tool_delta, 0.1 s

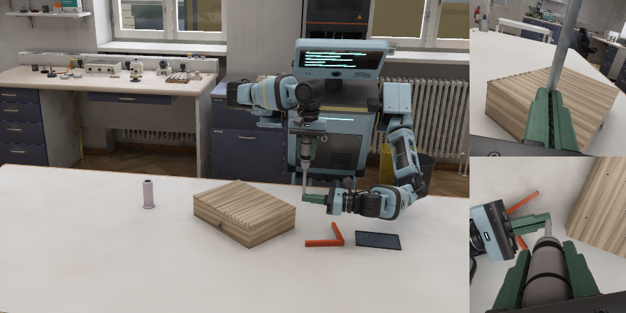R 234 574 1479, 0 100 -3, -97 1 25, 32. L 242 724 1476, -97 0 25, 25 0 97, 2. Base. Camera 1643, 0 37 93, 100 -1 0

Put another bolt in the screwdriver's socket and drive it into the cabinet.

R498501494499500500468 L501500499500501500498
